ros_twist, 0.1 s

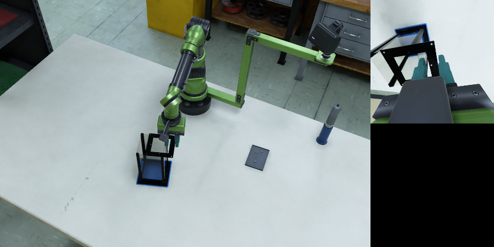R 395 104 203, 0 1 -100, -38 93 1, 27. Camera 1149 536 1326, -58 -29 -76, -46 89 1

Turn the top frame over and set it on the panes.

twist: {linear: {x: -0.009, y: 0.013, z: 0.089}, angular: {x: -0.64, y: -0.16, z: 0.58}}
gripper: {position: 0.027}
